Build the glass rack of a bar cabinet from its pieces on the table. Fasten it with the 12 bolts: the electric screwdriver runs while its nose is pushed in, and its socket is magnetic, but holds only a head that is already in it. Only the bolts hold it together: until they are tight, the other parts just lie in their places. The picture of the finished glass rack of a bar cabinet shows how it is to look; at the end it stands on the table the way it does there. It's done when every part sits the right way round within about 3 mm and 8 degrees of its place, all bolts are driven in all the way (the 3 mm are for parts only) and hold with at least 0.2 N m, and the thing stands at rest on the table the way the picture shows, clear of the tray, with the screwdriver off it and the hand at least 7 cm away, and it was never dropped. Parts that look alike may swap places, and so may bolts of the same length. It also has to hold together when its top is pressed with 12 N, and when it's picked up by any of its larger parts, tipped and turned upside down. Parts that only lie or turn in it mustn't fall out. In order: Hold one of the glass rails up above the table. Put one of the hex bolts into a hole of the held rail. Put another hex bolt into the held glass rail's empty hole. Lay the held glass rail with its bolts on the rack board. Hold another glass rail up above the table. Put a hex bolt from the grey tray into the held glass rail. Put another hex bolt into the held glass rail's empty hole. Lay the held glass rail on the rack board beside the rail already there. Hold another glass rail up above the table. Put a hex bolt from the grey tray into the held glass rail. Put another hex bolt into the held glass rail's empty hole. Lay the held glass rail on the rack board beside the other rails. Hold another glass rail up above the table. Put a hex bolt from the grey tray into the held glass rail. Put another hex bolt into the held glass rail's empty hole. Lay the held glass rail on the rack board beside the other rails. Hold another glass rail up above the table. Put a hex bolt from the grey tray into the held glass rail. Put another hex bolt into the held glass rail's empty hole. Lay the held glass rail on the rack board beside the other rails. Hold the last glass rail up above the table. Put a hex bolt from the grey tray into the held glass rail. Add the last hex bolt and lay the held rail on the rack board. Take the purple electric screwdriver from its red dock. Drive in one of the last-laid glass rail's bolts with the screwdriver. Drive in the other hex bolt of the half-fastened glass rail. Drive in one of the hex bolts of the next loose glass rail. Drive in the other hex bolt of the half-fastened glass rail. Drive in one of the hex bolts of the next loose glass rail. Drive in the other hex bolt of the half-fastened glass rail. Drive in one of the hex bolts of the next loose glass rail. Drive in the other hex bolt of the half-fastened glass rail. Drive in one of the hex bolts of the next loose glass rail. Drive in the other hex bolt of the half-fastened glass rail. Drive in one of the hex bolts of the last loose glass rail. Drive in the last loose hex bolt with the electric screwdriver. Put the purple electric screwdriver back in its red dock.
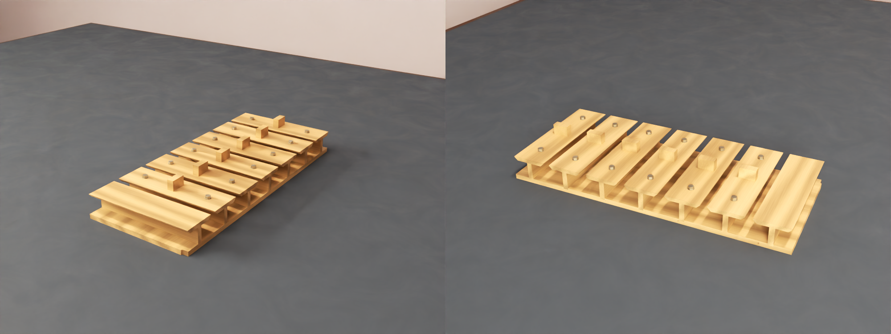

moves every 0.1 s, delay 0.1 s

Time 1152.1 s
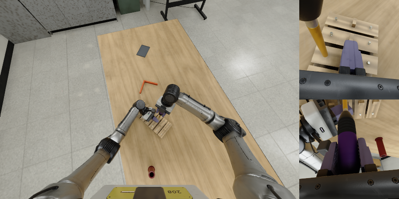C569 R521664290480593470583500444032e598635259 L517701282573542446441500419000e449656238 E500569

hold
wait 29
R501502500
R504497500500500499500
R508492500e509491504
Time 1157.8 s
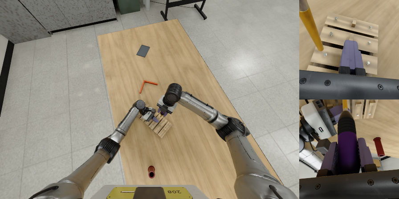C568 R520660295481594471583499444032e597630266 L514699288573542446441500420000e445654243 E500569

hold
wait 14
R499499504497500500500
R498500509493500500500
R497500513492500501500
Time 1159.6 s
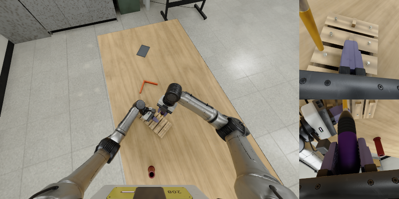C568 R519660296481593468583498444032e595630267 L514699288573542446441500419000e445654243 E500569

R497500513493500501500
R498500510494500500500
R499501508494500500500
R499501507495500501500
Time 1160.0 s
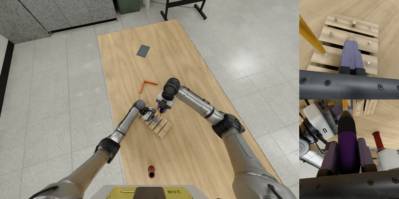C568 R518661301480589458583492445032e591630270 L514699288573542446441500420000e445654243 E500569

R499501506496500501500
R499501504498500500500
R499501503499500500500
R500500501499500500500
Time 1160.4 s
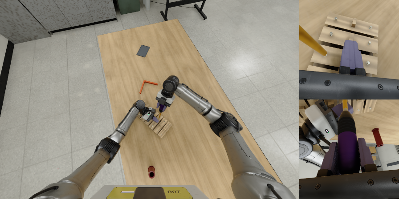C568 R518662303479586454583490445032e589629271 L514699288573542446441500420000e445654243 E500569

hold
hold
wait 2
Re497504498
hold
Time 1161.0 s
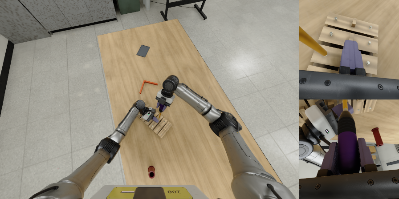C568 R518662303479586453583490445032e589630271 L514699288573542446441500419000e445654243 E500569

hold
hold
hold
hold
hold
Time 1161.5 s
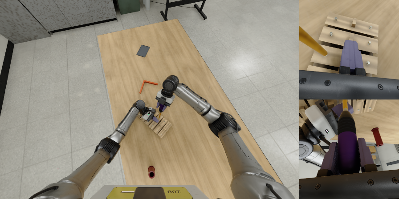C569 R522664298479586453583490445032e592632265 L517701282573542446441500419000e449656238 E500569

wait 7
R501500500501500501500
hold
hold
hold
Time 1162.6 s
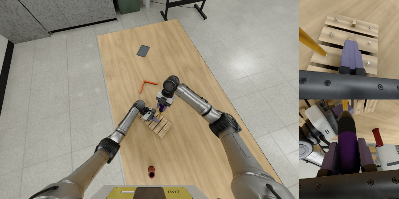C569 R522664297479586454583491445032e593633265 L517701282573542446441500419000e449656238 E500569

hold
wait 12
R500500500e502496503
R500501500e504493505
R500502501
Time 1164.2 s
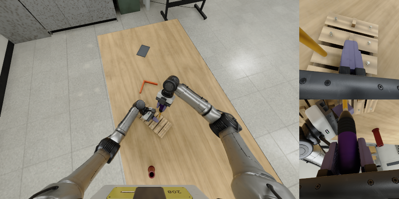C569 R522664297479586454583491445032e593632265 L517701282573542446441500419000e449656238 E500569

R500502500e503496503
R500503500
R500504499
R500505499
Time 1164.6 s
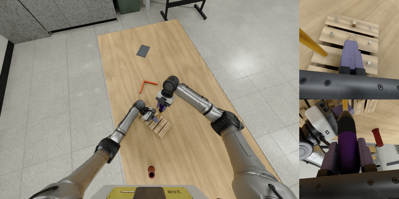C569 R522665298479586453583491445032e594630267 L517701282573542446441500419000e449656238 E500569

hold
hold
R499503496502500500500
R499503494503500500500
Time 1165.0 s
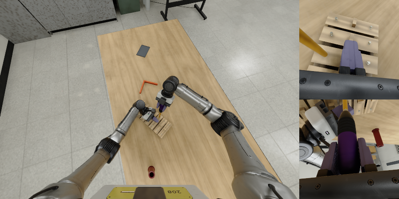C569 R522665297479586454583491445032e594630266 L517701282573542446441500419000e449656238 E500569

R499503493504500500500
R499503493504500500500
R499503494504500500500
R499503494503500500500
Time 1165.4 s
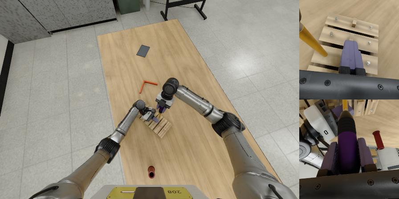C569 R522665295480588458583493445032e596631265 L517701282573542446441500419000e449656238 E500569

R499503493504500500500
R499503493504500500500
R500503493504500500500
R500503493503500500500
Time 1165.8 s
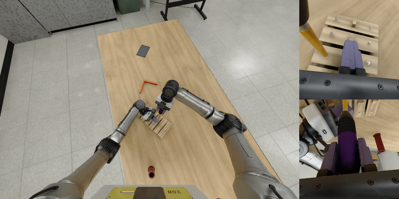C569 R521665293480591463583496445032e597631264 L517701282573542446441500419000e449656238 E500569

R500503493503500499500
R499503493503501499500
R499503493503501499500
R500503493503500500500
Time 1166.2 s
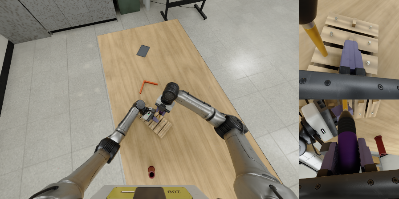C569 R521665291481593468583498444032e599632262 L517701282573542446441500419000e449656238 E500569

R500503494503500500500
R500503495
R500504498
hold
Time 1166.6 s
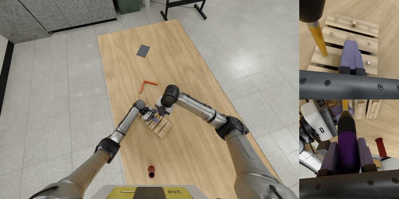C569 R521665289481594471583500444032e600632261 L517701282573542446441500419000e449656238 E500569

R501503498
R501503497
hold
R501504498
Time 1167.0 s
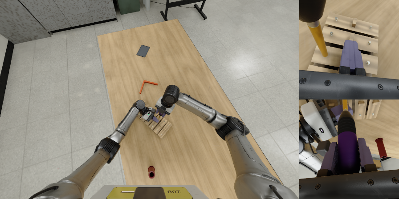C569 R521665289480594471583500444032e600632261 L517701282573542446441500419000e449656238 E500569

hold
R500505498
hold
hold
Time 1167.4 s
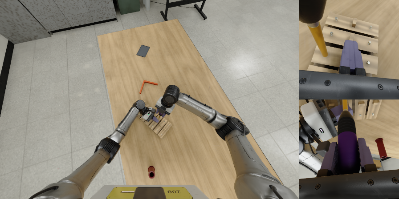C569 R521665289480594471583500444032e600632261 L517701282573542446441500419000e449656238 E500569

hold
R500505498
hold
hold
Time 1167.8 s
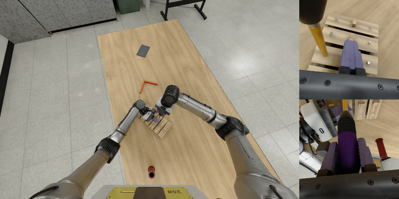C569 R521665289480594471583500444032e600632261 L517701282573542446441500419000e449656238 E500569

hold
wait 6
R500505497
R500506497
hold
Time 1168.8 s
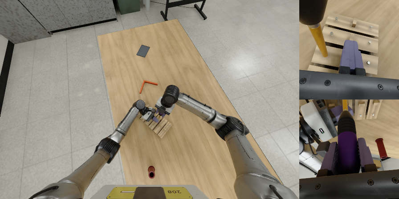C569 R521665289480594471583500444032e600632261 L517701282573542446441500419000e449656238 E500569

R501506498
hold
R501506497
hold
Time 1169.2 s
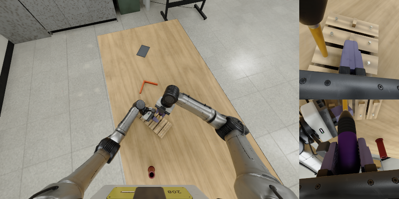C569 R521665289480594471583500444032e600632261 L517701282573542446441500419000e449656238 E500569

hold
hold
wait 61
R501505497
R501502497
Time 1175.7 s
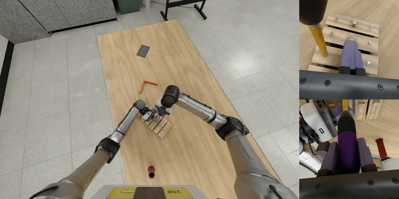C569 R521665289480594471583500444032e600632261 L517701283573542446441500419000e449656238 E500569

R502496498
R503490499 L500501499
R505489500
R505490504
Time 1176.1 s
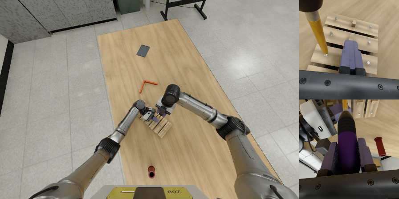C569 R522662289481594470583499444032e601631262 L517701282573542446441500419000e449656238 E500569

R504495504
hold
hold
hold
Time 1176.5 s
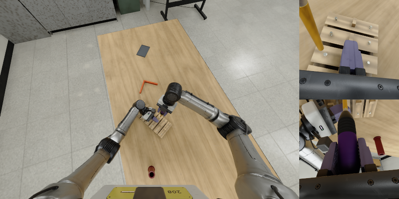C569 R523661290481594470583499444032e601631262 L517701282573542446441500419000e449656238 E500569

hold
hold
hold
hold
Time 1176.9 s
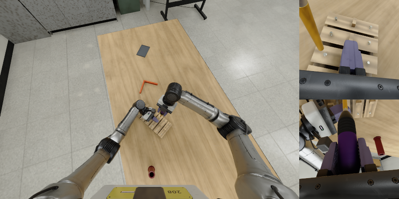C569 R523661290481594470583499444032e601631262 L517701282573542446441500419000e449656238 E500569

hold
hold
hold
hold
hold
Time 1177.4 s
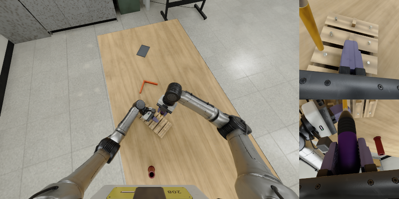C569 R523661290481594470583499444032e601631262 L517701282573542446441500419000e449656238 E500569

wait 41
R500500501499500501500
R500501502498500502500
R500502502498500503500
R500503502498500502500
R500503501498500501500
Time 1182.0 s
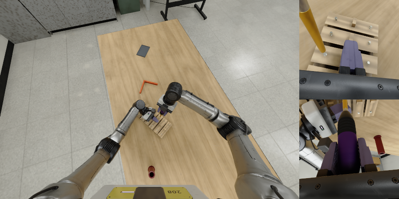C569 R523662291478592468583501444032e601631261 L517701282573542446441500419000e449656238 E500569

R499502501499500501500
R500501501
hold
hold
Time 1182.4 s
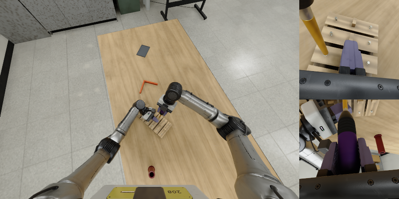C569 R523663291477591467583501444032e601631261 L517701282573542446441500419000e449656238 E500569

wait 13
R499499500
R499499500501500500500
hold
hold
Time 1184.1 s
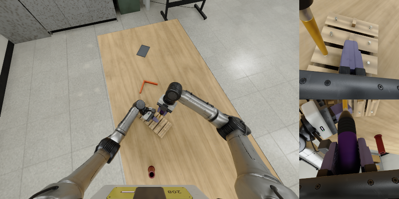C569 R523663291477592467583501444032e601631261 L517701282573542446441500419000e449656238 E500569

hold
hold
Re498504497
hold
hold
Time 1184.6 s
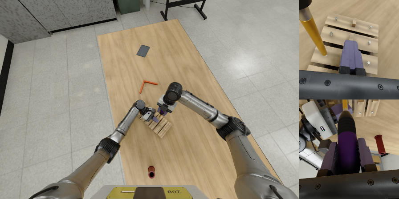C569 R523663291477592468583501444032e601633260 L517701282573542446441500419000e449656238 E500569

hold
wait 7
R500500500
R500501500
R500502501
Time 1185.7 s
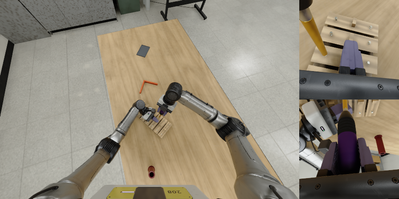C569 R523663291477592468583501444032e600633260 L517701282573542446441500419000e449656238 E500569

R500502500
R499503500
R499504500
R499505500
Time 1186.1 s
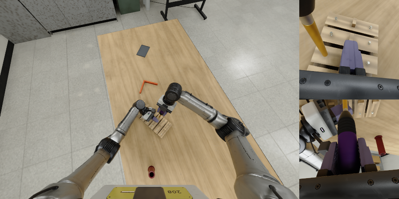C569 R523664291477592467583501444032e600633260 L517701282573542446441500419000e449656238 E500569

R500505500
R500505500
hold
R499504499
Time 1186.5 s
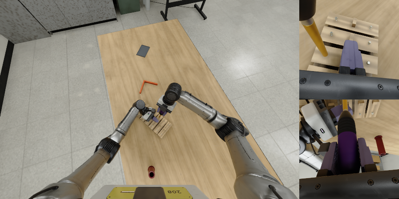C569 R523665291477591467583501444032e600633260 L517701282573542446441500419000e449656238 E500569

R499503498501500499500
R498503497502500499500
R498504497502500499500
R498504497502500499500
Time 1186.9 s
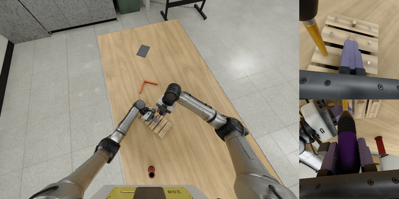C569 R522665290478592468583500444032e600633260 L517701282573542446441500419000e449656238 E500569

R498504497501500499500
R498504497501500498500
R499504497501500498500
R499504497501500499500
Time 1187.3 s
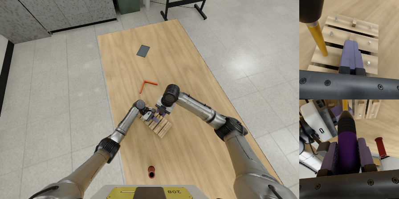C569 R521665290480593470583499444032e599633261 L517701282573542446441500419000e449656238 E500569

hold
hold
R501504498
hold
hold
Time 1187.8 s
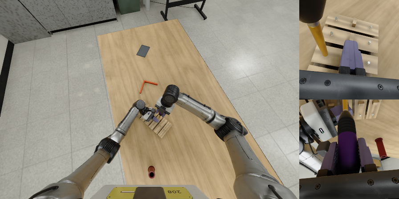C569 R521665289480594471583500444032e599633260 L517701282573542446441500419000e449656238 E500569

R500504499
hold
hold
hold
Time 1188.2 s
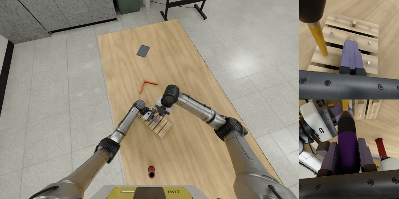C569 R521665289481594471583500444032e599633260 L517701282573542446441500419000e449656238 E500569

hold
hold
R500505499
hold
hold
R500506498
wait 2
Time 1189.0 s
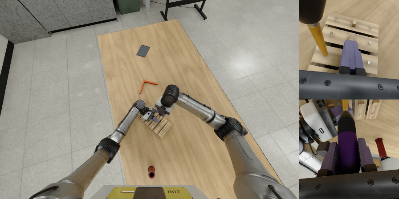C569 R521665289480594471583500444032e599633260 L517701283573542446441500419000e449656238 E500569

R501506497
hold
R501507498
R501507498
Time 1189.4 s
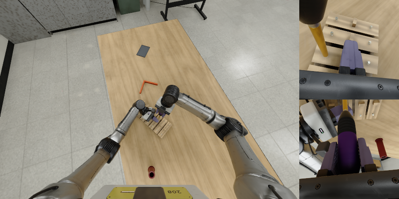C569 R521665289480594471583500444032e599633260 L517701283573542446441500419000e449656238 E500569

hold
R501508498
hold
hold
hold
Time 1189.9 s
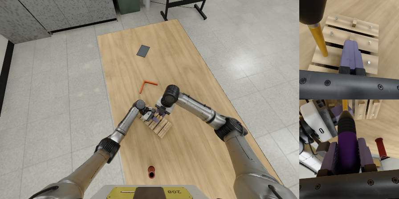C569 R521665290480593470583500444032e599633260 L517701283573542446441500419000e449656238 E500569

hold
hold
hold
hold
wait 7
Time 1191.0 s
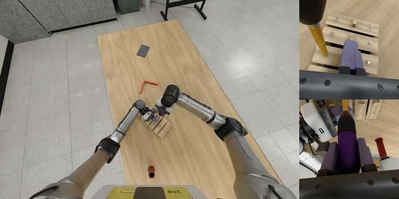C569 R521665290480593470583500444032e599633260 L517701283573542446441500419000e449656238 E500569

R501508498
hold
hold
hold
hold
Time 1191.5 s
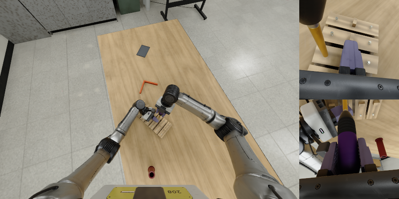C569 R521665290480593470583500444032e599633260 L517701283573542446441500419000e449656238 E500569

hold
hold
hold
hold
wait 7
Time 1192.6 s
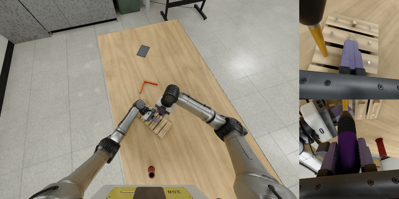C569 R521665290480593470583500444032e599633260 L517701283573542446441500419000e449656238 E500569

hold
hold
hold
hold
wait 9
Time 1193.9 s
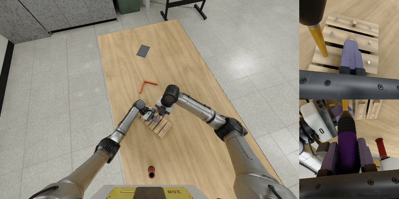C569 R521665290480593470583500444032e599634260 L517701283573542446441500419000e449656238 E500569

hold
hold
hold
hold
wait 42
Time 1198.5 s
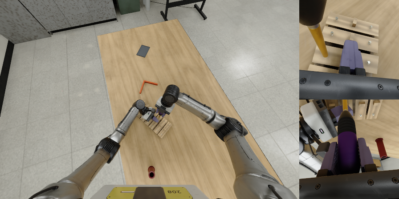C569 R521665290480593471583500444032e599634260 L517701283573542446441500419000e449656238 E500569

hold
hold
hold
hold
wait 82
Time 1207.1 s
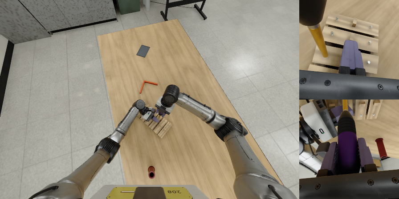C569 R521665290480593471583500444032e599634260 L517701283573542446441500419000e449656238 E500569

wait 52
R501506497
R501504497
R501502497
R501498498
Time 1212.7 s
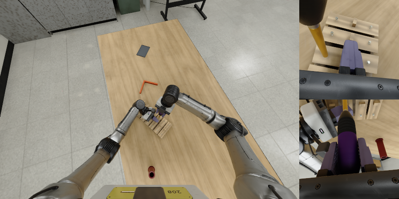C569 R521665289480594471583500444032e599633260 L517701283573542446441500419000e449656238 E500569

R501496498
R501495499
R501493499
R500492500
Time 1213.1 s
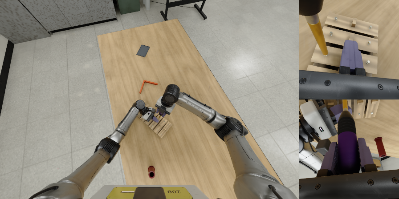C569 R521663289481594470583499444032e599633261 L517701282573542446441500419000e449656238 E500569

R499494501
R499497501
R501498501
R505498502
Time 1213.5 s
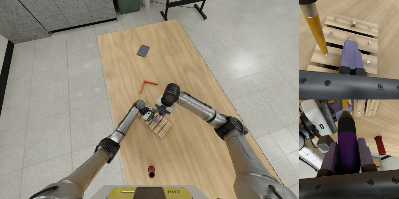C569 R521661289481594470583499444032e599632262 L517701282573542446441500419000e449656238 E500569

R507497503
R506498502
hold
hold
